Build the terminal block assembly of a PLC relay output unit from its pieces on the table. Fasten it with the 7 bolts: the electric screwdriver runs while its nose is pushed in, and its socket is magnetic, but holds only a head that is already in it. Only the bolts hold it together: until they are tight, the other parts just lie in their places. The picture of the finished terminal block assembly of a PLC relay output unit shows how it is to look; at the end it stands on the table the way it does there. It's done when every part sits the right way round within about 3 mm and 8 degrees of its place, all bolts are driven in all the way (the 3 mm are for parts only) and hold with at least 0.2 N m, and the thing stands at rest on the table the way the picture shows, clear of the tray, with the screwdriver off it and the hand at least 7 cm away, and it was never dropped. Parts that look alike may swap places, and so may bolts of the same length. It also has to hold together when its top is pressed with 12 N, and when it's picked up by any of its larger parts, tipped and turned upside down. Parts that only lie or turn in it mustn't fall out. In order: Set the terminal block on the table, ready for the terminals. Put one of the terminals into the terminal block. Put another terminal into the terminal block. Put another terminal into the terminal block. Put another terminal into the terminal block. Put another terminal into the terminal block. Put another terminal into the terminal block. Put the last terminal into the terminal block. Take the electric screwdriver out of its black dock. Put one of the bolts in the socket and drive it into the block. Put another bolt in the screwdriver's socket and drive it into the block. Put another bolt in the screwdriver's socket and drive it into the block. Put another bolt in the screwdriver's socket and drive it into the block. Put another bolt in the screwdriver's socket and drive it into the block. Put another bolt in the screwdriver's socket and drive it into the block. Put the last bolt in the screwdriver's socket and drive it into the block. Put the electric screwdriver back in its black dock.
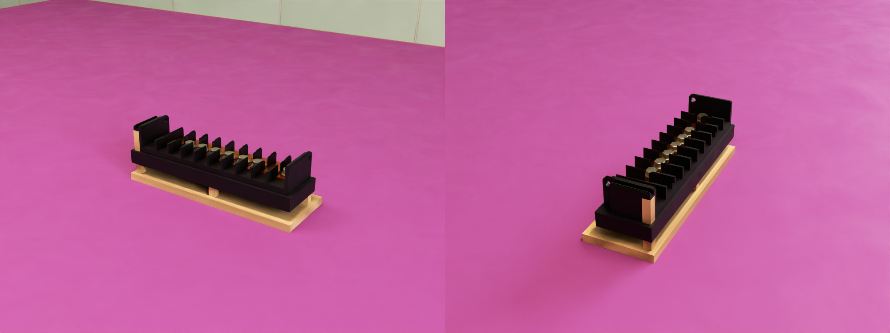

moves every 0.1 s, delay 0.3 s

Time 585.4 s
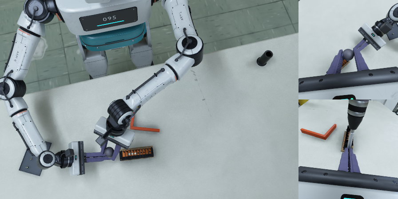C574 R460808275585552511513500401003e370757332 L463772272475588459410495543035e533713351

L500500500
L500499500
L500499500
L499499500
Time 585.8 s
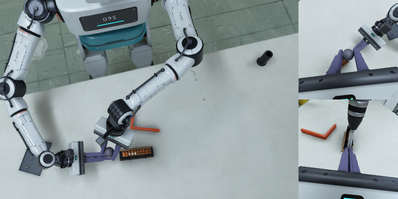C574 R460808275585552511513500401003e370757332 L463772272475588459410495543035e532713351

L499499500
hold
L500499500
hold
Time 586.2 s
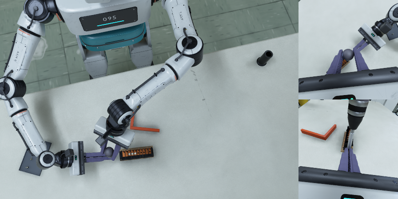C574 R460808275585551511513500401003e370757333 L463772272476588459410495543035e532712351

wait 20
R500500500500500500514
R500500500500500500509
hold
hold
hold
